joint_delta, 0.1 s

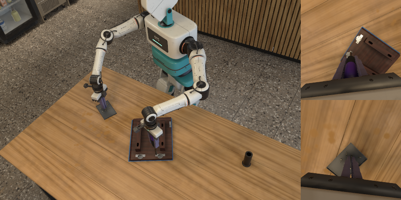R joints 91 8 -126 55 -67 62 101, 574 -110 15, 0 -1 -100, -86 -51 1, 5. L joints 86 56 -85 69 -92 91 -164, 534 439 147, -1 0 -100, 5 -100 0, 31. Torso joints 351. Base. Camera 974 1223 1479, -34 -59 -74, -80 59 -10

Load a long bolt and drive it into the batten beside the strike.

R499500501495501501496502 L500501501502501499501492 B500500500
